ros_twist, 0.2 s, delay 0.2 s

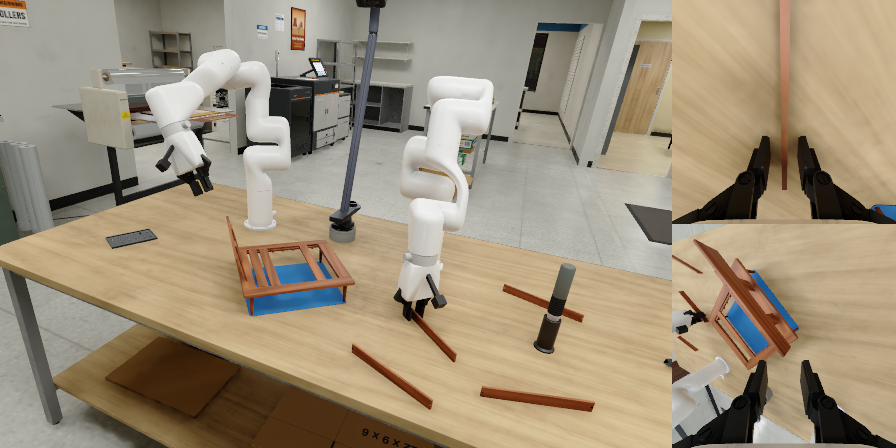R 450 -260 279, 0 45 -89, 0 -89 -45, 36. L 376 375 28, 0 0 -100, 73 -68 0, 30. Camera 1315 540 646, -85 -37 -38, -42 91 5

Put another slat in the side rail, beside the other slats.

right_twist: {linear: {x: 0.000, y: 0.000, z: 0.000}, angular: {x: 0.00, y: 0.00, z: 0.00}}
right_gripper: {position: 0.036}
left_twist: {linear: {x: 0.000, y: 0.000, z: 0.000}, angular: {x: 0.00, y: 0.00, z: 0.00}}
left_gripper: {position: 0.000}
